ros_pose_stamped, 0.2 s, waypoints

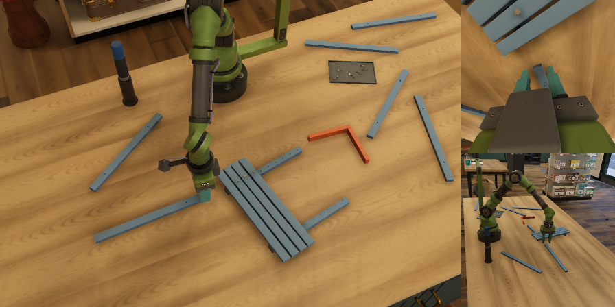R 371 -199 37, 0 0 -100, 99 -12 0, 38. Camera 1026 -385 1171, -53 22 -82, 38 92 -1
pose: {position: {x: 0.3710, y: -0.1993, z: 0.0372}, orientation: {x: 0.748, y: 0.663, z: 0.001, w: 0.001}}
gripper: {position: 0.0378}

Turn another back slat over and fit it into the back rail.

pose: {position: {x: 0.3717, y: -0.2028, z: 0.0452}, orientation: {x: 0.829, y: 0.560, z: 0.001, w: 0.001}}
